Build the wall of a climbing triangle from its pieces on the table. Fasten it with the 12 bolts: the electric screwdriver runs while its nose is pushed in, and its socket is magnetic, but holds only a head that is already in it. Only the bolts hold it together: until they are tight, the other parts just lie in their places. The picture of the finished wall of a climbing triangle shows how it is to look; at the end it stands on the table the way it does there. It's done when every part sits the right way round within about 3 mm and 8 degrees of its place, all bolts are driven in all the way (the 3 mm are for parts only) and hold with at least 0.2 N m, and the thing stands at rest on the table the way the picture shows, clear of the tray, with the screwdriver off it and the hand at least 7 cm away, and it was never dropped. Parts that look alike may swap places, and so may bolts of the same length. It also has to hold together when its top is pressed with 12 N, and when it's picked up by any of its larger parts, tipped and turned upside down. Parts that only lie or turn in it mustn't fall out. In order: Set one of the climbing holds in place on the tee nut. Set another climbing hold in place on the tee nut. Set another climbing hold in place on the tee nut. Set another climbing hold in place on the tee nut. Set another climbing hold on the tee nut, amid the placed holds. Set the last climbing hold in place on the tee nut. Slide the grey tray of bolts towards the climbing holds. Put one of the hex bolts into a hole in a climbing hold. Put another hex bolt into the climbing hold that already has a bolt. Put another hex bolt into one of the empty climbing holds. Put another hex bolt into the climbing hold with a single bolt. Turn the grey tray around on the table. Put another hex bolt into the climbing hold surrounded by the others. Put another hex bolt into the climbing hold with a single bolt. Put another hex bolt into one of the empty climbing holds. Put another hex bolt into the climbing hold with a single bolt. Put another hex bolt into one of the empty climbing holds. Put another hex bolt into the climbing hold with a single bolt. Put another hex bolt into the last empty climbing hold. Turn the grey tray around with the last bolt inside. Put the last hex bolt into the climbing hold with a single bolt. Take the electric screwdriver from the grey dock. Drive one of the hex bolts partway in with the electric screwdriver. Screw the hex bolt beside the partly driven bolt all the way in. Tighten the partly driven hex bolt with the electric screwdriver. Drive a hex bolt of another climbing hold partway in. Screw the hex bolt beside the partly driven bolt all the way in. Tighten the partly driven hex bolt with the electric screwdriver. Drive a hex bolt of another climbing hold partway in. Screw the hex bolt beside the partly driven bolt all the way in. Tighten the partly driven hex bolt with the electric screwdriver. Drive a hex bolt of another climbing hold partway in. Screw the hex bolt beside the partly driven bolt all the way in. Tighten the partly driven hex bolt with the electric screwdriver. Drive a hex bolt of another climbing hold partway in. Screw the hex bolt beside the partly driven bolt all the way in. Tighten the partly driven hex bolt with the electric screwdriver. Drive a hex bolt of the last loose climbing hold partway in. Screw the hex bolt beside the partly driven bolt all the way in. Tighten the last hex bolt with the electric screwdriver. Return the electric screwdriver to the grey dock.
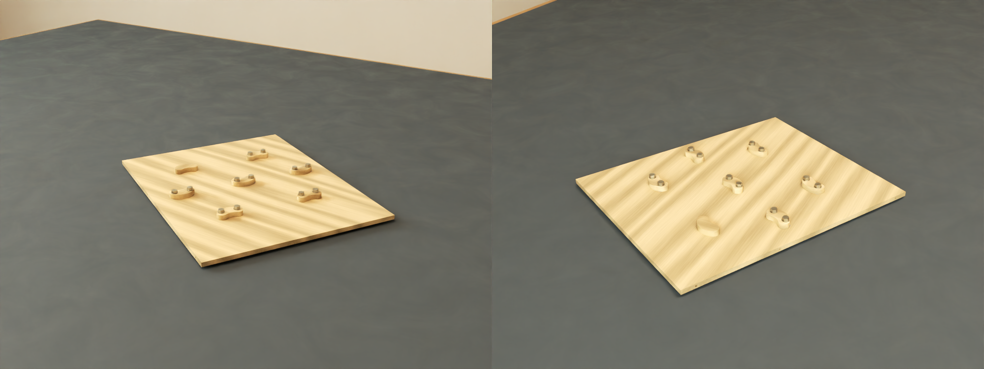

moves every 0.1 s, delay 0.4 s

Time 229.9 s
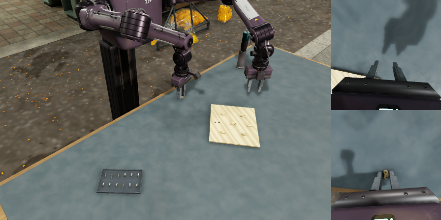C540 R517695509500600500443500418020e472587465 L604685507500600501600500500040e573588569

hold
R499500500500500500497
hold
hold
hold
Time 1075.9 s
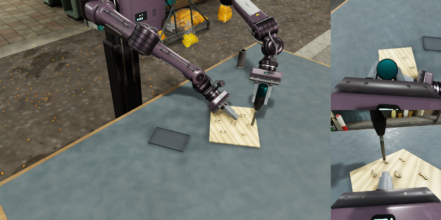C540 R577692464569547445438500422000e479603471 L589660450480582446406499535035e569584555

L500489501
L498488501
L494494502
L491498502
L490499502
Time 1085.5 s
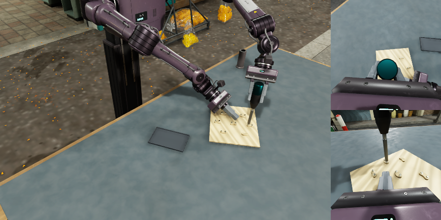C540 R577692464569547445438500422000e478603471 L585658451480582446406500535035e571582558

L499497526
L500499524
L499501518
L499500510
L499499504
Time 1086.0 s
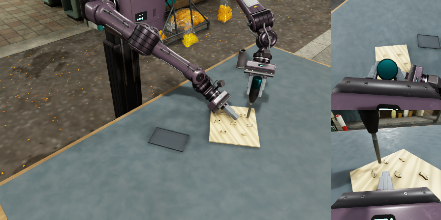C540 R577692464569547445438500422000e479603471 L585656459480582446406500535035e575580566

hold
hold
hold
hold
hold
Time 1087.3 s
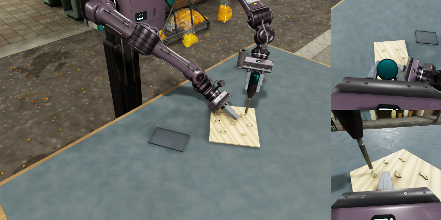C540 R577692464569547445438500422000e479603472 L585656466480582446406500535035e578578574

hold
hold
hold
hold
hold
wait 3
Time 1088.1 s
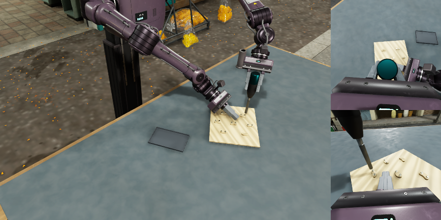C540 R577692464569547445438500422000e479603472 L585656466480582446406500535035e578578574

hold
hold
hold
hold
hold
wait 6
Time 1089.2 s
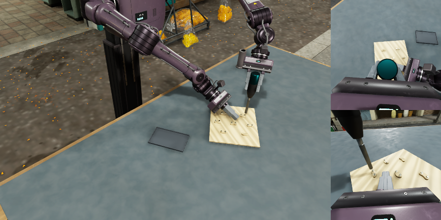C540 R577692464569547445438500422000e479603472 L585656466480582446406500535035e578578574

hold
hold
hold
hold
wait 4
L498500500
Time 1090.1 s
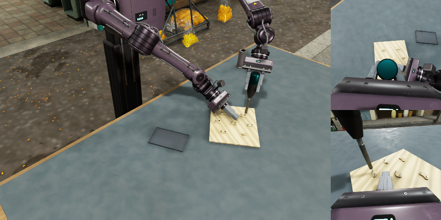C540 R577692464569547445438500422000e479603472 L585656466480582446406500535035e578578574

L497501500
L498502499
hold
L499501500
L499502501
L500502501
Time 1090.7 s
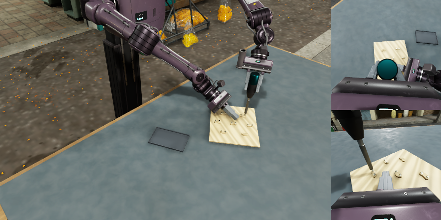C540 R577692464569547445438500422000e479603472 L585657466480582446406500535035e578579574

L500501500
L499501500
L499500500
hold
L500499501
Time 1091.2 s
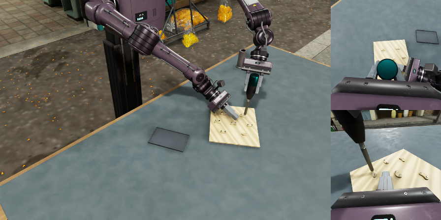C540 R577692464569547445438500422000e479603472 L585658466480582446406500535035e578579574

hold
hold
L499500500
L499501500
hold
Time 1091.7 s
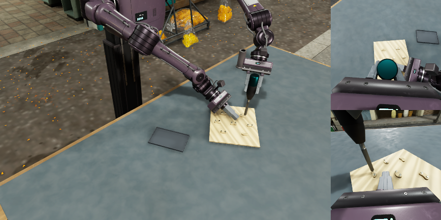C540 R577692464569547445438500422000e479603472 L585658466480582446406500535035e578580574

L499501500
hold
hold
hold
hold
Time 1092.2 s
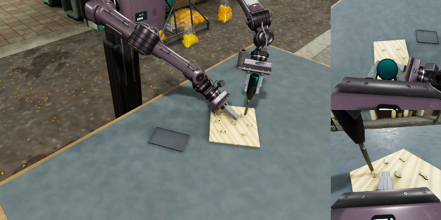C540 R577692464569547445438500422000e479603472 L585658466480582446406500535035e578580574

hold
hold
hold
hold
hold
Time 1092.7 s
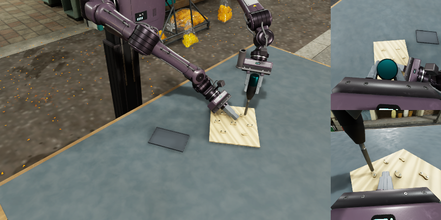C540 R577692464569547445438500422000e479603472 L585658466480582446406500535035e578580574

hold
hold
hold
hold
hold
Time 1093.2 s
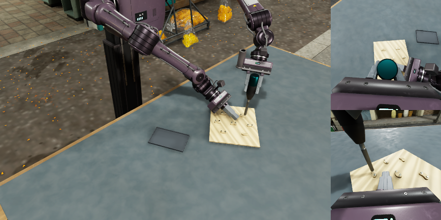C540 R577692464569547445438500422000e479603472 L585658466480582446406500535035e578580574

hold
hold
hold
hold
hold
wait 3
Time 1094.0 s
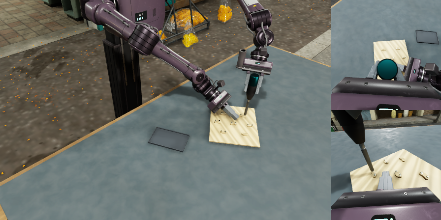C540 R577692464569547445438500422000e479603472 L585658466480582446406500535035e578580574

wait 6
L499499500
L499497500
L500495500
L499493500
L499493500
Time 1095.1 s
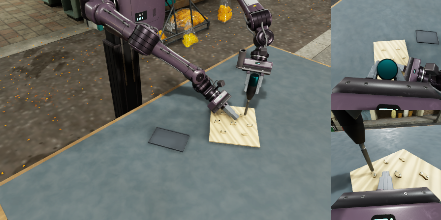C540 R577692464569547445438500422000e479603472 L585658466480582446406500535035e578580574

L500494500
L500495500
hold
hold
hold
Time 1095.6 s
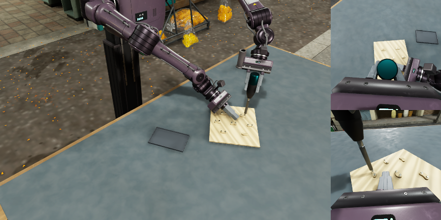C540 R577692464569547445438500422000e479603472 L585657466480582446406500535035e578579575

hold
hold
hold
hold
hold
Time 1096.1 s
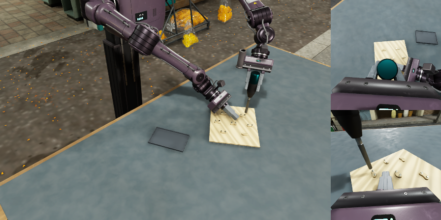C540 R577692464569547445438500422000e479603472 L585656466480582446406500535035e578578575

hold
hold
hold
hold
hold
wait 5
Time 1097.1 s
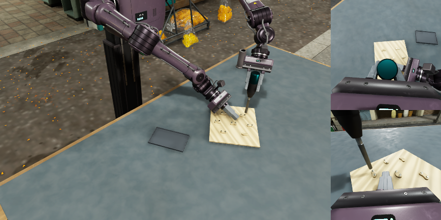C540 R577692464569547445438500422000e479603472 L585656466480582446406500535035e578578575

hold
hold
hold
hold
hold
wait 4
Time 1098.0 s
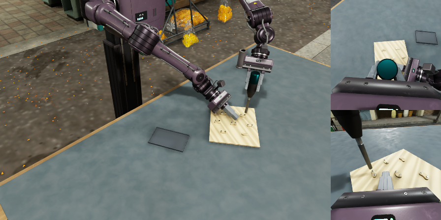C540 R577692464569547445438500422000e479603472 L585656466480582446406500535035e578578575

hold
hold
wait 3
L498499499
L496501498
L494502497
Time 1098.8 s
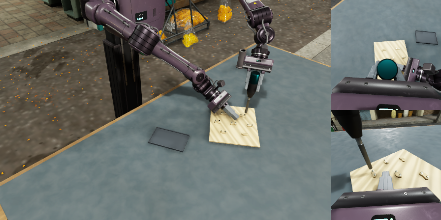C540 R577692464569547445438500422000e479603472 L585656466480582446406500535035e578578575

L493502496
L493502496
L495503499
L498504501
L499504501
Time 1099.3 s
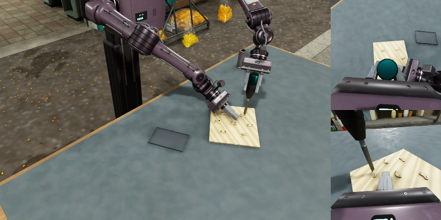C540 R577692464569547445438500422000e479603472 L583657465480582446406500535035e578579574

L499503500
L500500500
hold
L501498501
L501498501
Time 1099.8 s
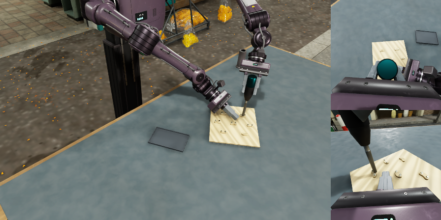C540 R577692464569547445438500422000e479603472 L583659464480582446406500535035e578580573

hold
hold
L498496499
L498493499
L500493500
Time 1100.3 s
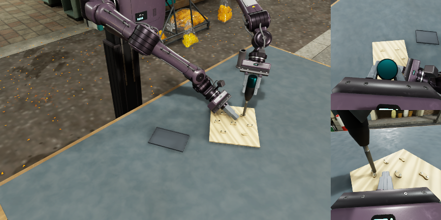C540 R577692464569547445438500422000e479603472 L583659465480582446406500535035e578580573

L503495502
L505495502
L504495502
hold
hold
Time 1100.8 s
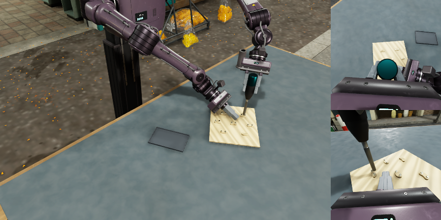C540 R577692464569547445438500422000e479603472 L583657465480582446406500535035e578579573

hold
hold
hold
hold
hold
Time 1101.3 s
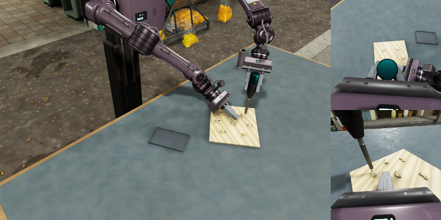C540 R577692464569547445438500422000e479603472 L585656465480582446406500535035e578579574

hold
hold
hold
hold
hold
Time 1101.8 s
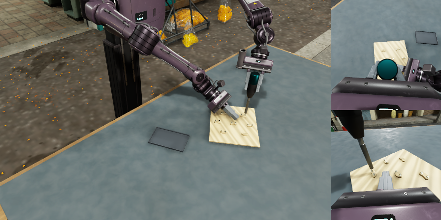C540 R577692464569547445438500422000e479603472 L585656465480582446406500535035e578579574

hold
hold
hold
hold
hold
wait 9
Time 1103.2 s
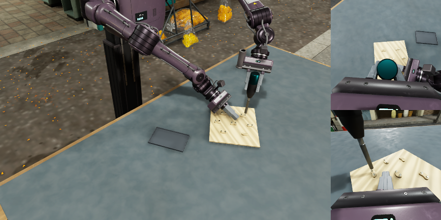C540 R577692464569547445438500422000e479603472 L585656465480582446406500535035e578579574

hold
hold
hold
hold
hold
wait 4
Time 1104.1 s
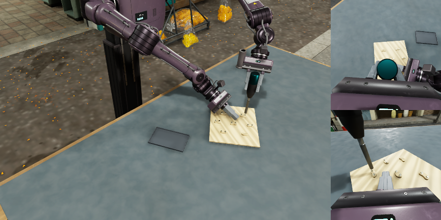C540 R577692464569547445438500422000e479603472 L585656465480582446406500535035e578579574

L500499500
L500501501
L499503502
L499503502
L499502502
L499501501
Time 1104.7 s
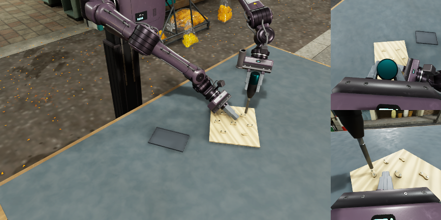C540 R577692464569547445438500422000e479603472 L585656465480582446406500535035e578579574

L499501500
L499501499
L499501500
L499500500
L499500499
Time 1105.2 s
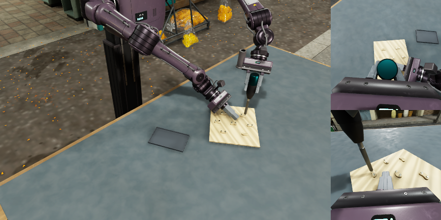C540 R577692464569547445438500422000e479603472 L585658466480582446406500535035e578579575

hold
L499500499
L499499500
hold
L500500500
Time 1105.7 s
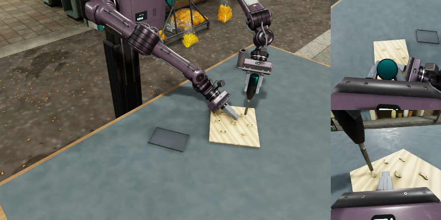C540 R577692464569547445438500422000e479603472 L585658466480582446406500535035e578580574

L500501500
hold
hold
hold
hold
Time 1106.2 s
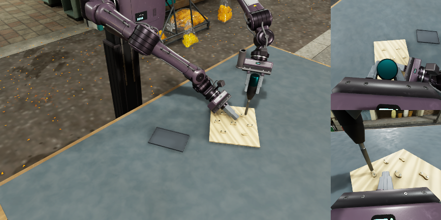C540 R577692464569547445438500422000e479603472 L586658466480582446406500535035e578580574

hold
hold
hold
hold
hold
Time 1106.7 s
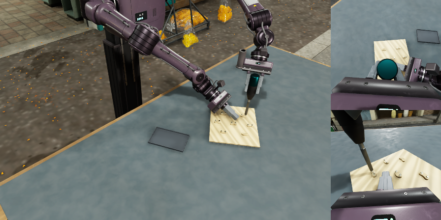C540 R577692464569547445438500422000e479603472 L586658466480582446406500535035e578580574

hold
hold
hold
hold
hold
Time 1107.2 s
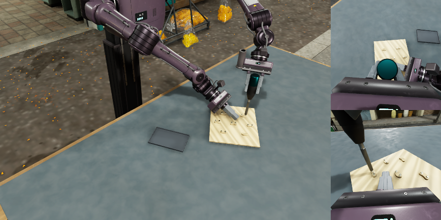C540 R577692464569547445438500422000e479603472 L586658466480582446406500535035e578580574

hold
hold
hold
hold
hold
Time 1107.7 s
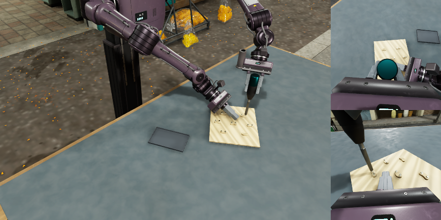C540 R577692464569547445438500422000e479603472 L586658466480582446406500535035e578580574

hold
hold
hold
hold
hold
hold
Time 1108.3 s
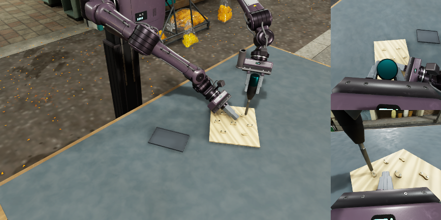C540 R577692464569547445438500422000e479603472 L586658466480582446406500535035e578580574

hold
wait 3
L498499500
L498497500
L499495499
L499493499
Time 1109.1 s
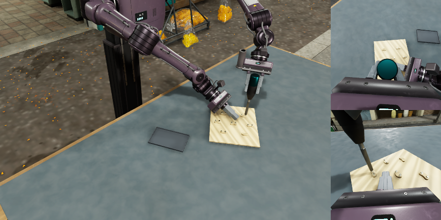C540 R577692464569547445438500422000e479603472 L586658466480582446406500535035e578580574

L499493499
L499494500
L500495500
hold
hold
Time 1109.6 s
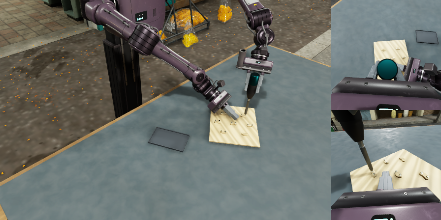C540 R577692464569547445438500422000e479603472 L585657466480582447406500535035e578579574

hold
hold
hold
hold
hold
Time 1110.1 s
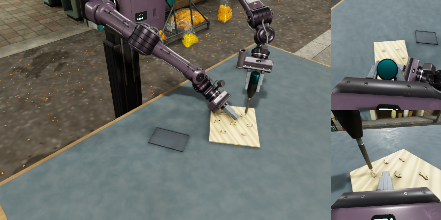C540 R577692464569547445438500422000e479603472 L585656466480582446406500535035e578579574

hold
hold
hold
hold
hold
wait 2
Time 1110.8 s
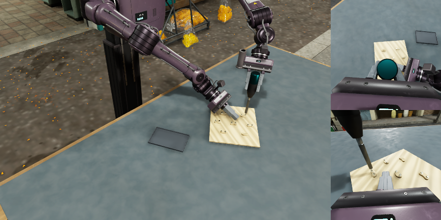C540 R577692464569547445438500422000e479603472 L585656466480582446406500535035e578579574

hold
hold
hold
hold
hold
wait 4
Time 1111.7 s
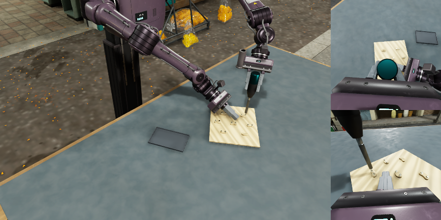C540 R577692464569547445438500422000e479603472 L585656466480582446406500535035e578579574

hold
hold
hold
hold
hold
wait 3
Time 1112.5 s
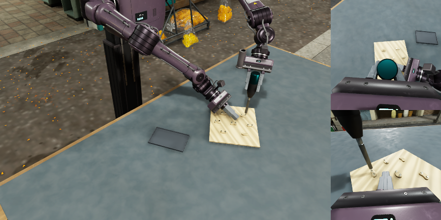C540 R577692464569547445438500422000e479603472 L585656466480582446406500535035e578579574

hold
hold
hold
L500499501
L502500503
L504501505
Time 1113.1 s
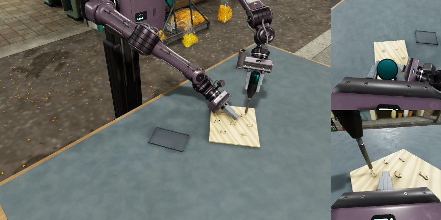C540 R577692464569547445438500422000e479603472 L585656466480582446406500535035e578579574

L504502506
L502503505
L500505502
L499505500
L499503499
L498501499
